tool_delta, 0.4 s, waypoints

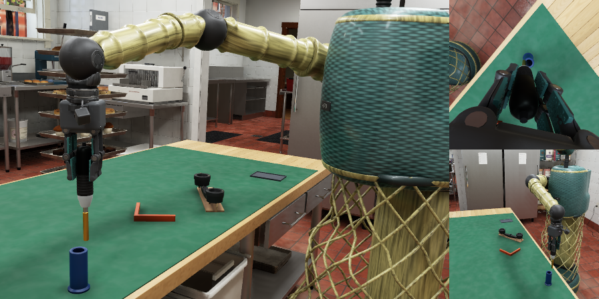R -284 243 921, 1 100 2, -100 1 1, 32. Base. Camera 523, 1 20 98, 100 -5 0

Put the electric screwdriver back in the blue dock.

R519509501500502495490 B500500500
